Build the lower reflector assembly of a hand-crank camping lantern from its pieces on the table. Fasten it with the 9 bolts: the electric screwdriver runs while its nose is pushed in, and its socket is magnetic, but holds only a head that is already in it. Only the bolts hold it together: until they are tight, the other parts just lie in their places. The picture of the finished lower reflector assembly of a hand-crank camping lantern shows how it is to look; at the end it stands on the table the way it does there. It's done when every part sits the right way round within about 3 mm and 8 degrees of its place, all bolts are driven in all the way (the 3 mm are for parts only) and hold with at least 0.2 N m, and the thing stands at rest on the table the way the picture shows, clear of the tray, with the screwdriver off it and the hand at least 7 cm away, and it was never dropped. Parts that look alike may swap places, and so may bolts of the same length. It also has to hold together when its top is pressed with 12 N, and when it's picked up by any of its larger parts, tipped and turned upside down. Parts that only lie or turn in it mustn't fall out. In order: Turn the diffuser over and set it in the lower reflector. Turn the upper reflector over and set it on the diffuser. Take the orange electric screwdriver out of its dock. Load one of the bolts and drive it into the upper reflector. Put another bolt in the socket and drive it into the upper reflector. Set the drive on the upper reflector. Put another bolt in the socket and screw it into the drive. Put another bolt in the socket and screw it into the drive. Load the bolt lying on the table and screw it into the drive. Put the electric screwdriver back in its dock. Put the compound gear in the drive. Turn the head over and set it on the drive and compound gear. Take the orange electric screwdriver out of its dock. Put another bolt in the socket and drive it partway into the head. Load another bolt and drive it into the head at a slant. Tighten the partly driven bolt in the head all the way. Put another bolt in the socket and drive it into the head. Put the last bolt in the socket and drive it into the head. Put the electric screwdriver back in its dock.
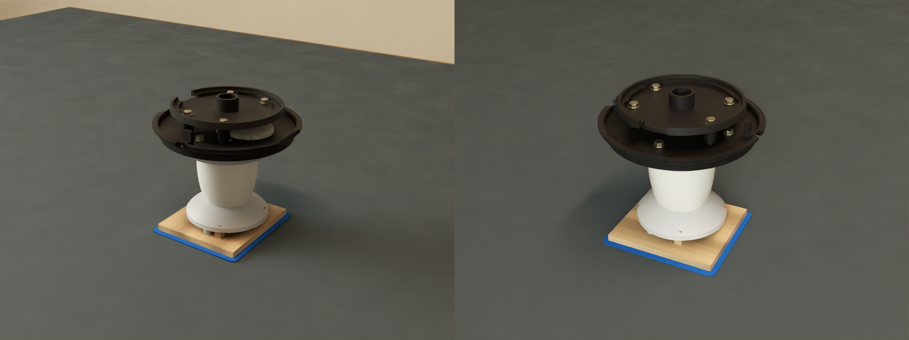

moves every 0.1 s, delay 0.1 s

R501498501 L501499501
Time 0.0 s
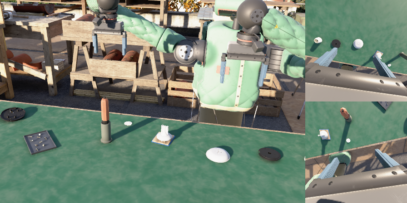C525 R456585544499600500402499518110e429549665 L572587464500600500402500518110e685583482

hold
hold
L502498501
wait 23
L501499501
R501499501
hold
hold
hold
R502499502e497494495 Le498498498
hold
Re495493494 Le499496498
R501499501
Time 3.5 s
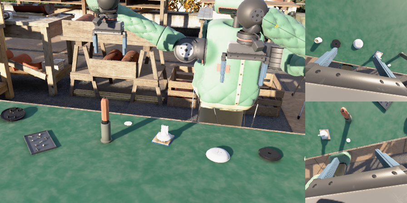C525 R457585544499600500402499518110e428548665 L572587464500600500402500518110e686581482

Re496491495 L501498501e499495498
hold
Re495490495 Le499494498
Re494491494 L501500501
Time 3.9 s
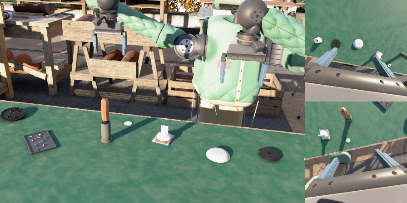C525 R457585544499600501402499518110e427546665 L572587464500600500402500518110e687579481

Re493489494
Re494491494
Re495490494
Re495490494
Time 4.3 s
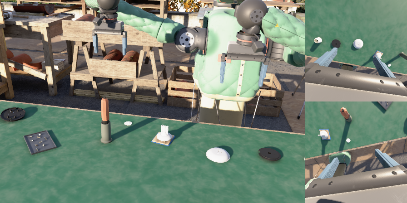C525 R457585544499600500402499518110e425542665 L572587464500600500402500518110e689574481

Re495489494 L502499501
Re495489494
Re495489494
Re496489494
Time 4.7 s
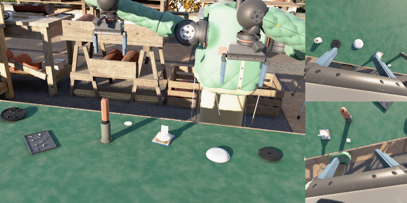C525 R457585544499600500402499518110e423537665 L572587464500600500402500518110e691570481

Re496488494
Re496488494
Re495488494
Re495488493
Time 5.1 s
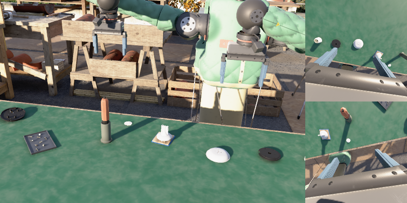C525 R457585544499600501402499518110e422530665 L572587464500600500402500518110e692566481

R501499502e495488493
Re495488493
Re495489492
Re495489492
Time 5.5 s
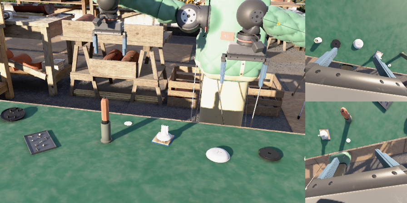C525 R457585544499600501402499518110e422522664 L572587464500600500402500518110e693561481

Re495491492
Re494492492 L501498501
Re494494492
Re495495492
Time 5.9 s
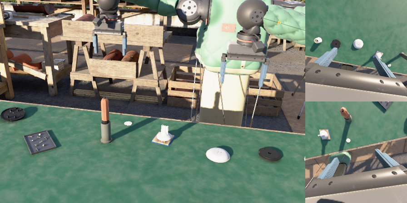C525 R457585544499600501402499518110e421514664 L572587464500600500402500518110e695557482

Re495496492
Re495498492
R501497501e495499492
Re495501492
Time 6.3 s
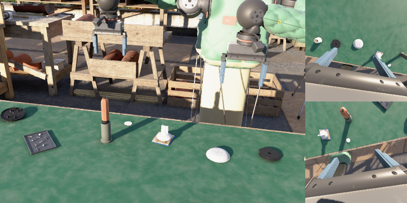C525 R457585544499600500402499518110e420508663 L572587464500600500402500518110e695553482

hold
Re495503493 Le496496501
R501497501
Re495503493 L501496501e496494501
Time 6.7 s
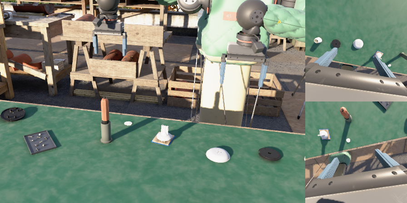C525 R457585543499600500402499518110e420504662 L572587464500600500402500518110e696550483

hold
Re495505493
R502499502
hold
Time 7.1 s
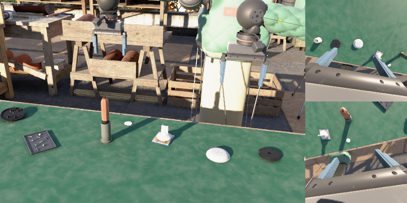C525 R457585544499600501402499518110e419502661 L572587464500600500402500518110e696548483

hold
hold
hold
hold
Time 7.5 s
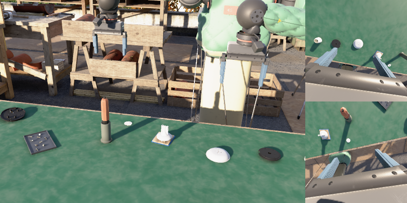C525 R457585544499600500402499518110e419502661 L572587464500600500402500518110e696549483

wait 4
B499496500
B497490500
B494484500
B491477500
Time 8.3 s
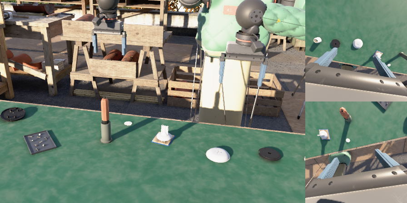C525 R455584545499600501402499518110e416501663 L570587465500600500402500518110e692548485

B489470499
B488465499
B486461499
B484456499
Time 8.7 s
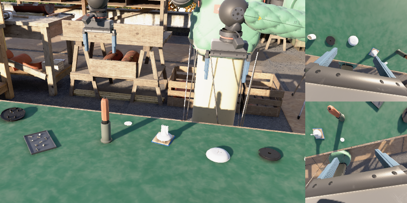C525 R441585553499600500402499518110e403501672 L556586474500600499402500518110e678548493

B484454499
B484453499
R502497501 B483451499
B483452499
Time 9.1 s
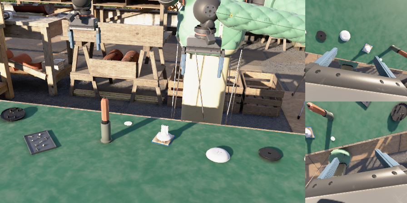C525 R423585564499600501402499518110e384502683 L538587484500600500402500519110e659549504

B483453499
B484456499
B486460499
B487463499
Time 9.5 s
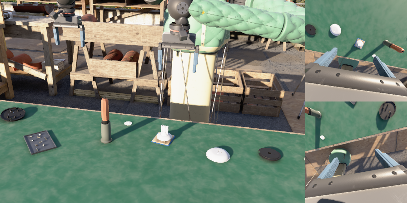C525 R404584576500600500402499519110e366502694 L519586495500600499402500519110e641549514

B489468500
B491476500
B493482499
B496488500
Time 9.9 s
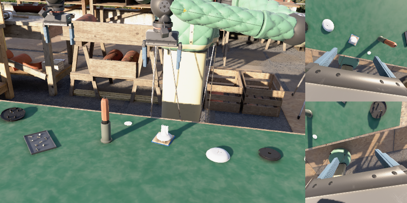C525 R392585582500600500402499519110e355503700 L507587502500600500402500519110e631549520

hold
hold
hold
hold
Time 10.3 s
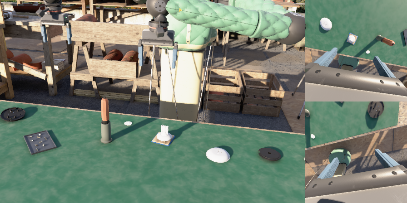C525 R391584583499600501402499519110e354502701 L506587503500600500402500519110e630549521

hold
hold
hold
hold
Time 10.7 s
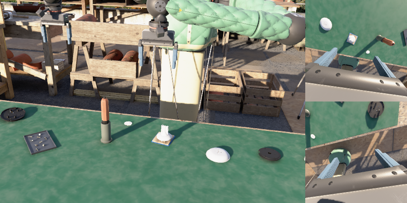C525 R390584583499600500402499519110e355501701 L505587503500600500402500519110e629548521

hold
hold
hold
hold
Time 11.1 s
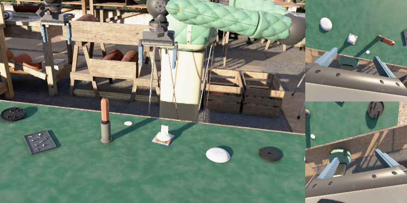C525 R391584583499600501402499519110e355502701 L506587503500600500402500519110e630549521

hold
hold
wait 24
R501499502
R501500501
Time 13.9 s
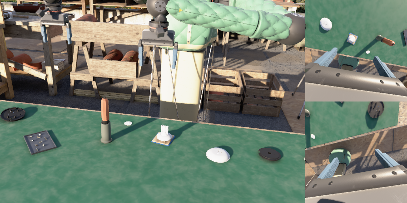C525 R391584583499600500402499519110e355502701 L505587503500600500402500519110e630549521

R500501500500501499500e495519495
R500502500e495522496
R501503499499502499500e495525496
R501504499499502499500
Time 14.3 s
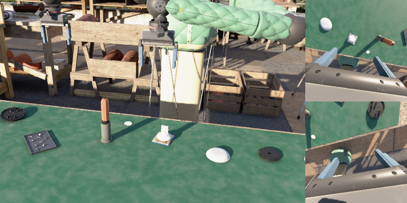C525 R390586583501600500402501520110e354505701 L505587503500600500402500519110e629549521

R501504498499502498500e494528494
R502506497500502498500
R502507495500502498500e494534490
R503509494500502498500
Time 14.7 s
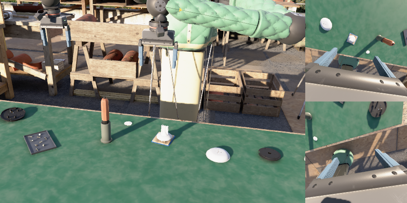C525 R390589581504600500403504523110e352512700 L506586503500600500402500519110e630548521

R504508492499502498500e495536490
R505508492499502498500
R507509491499502497500
R508510489500502497500
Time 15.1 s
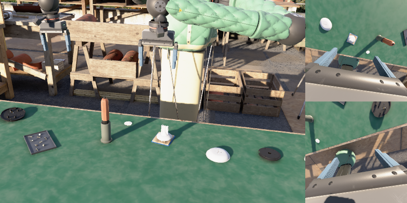C525 R392593577507600499404507526110e351522697 L505587503500600500402500519110e630549521

R509510487500502498500
R511510485500501498500e498538478
R513510483500501498500e498534475 Le495501499
R515509482500501498500
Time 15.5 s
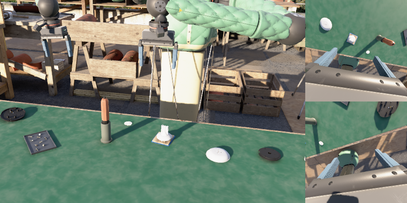C525 R396598571511599499405511528110e350534691 L505586503500600500402500519110e630547521

R519507478500500498500
R521503473e501529462
R521507476500499499500e502524463
R519505479e502519466
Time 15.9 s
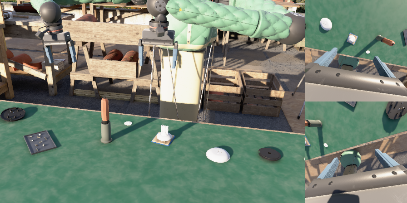C525 R402602561514599499405513529110e350544678 L505586503500600500402500519110e630548521

R521504478500499500500e503520464
R520500478e505516463
R521500478500498501500e505513462
R522500478e506511461
